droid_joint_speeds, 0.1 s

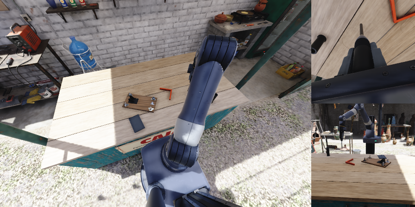R joints 37 45 69 0 57 -1, 516 -341 1041, 13 -10 -99, 58 81 -1, 32. Torso joints 590. Base. Camera 9 130 1604, 54 -18 -82, -31 -95 0

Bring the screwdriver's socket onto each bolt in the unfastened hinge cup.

[-0.41, -0.07, 0.17, -0.03, -0.11, 0.05, 1.00, 0.000, 0.000, 0.000, 0.00]
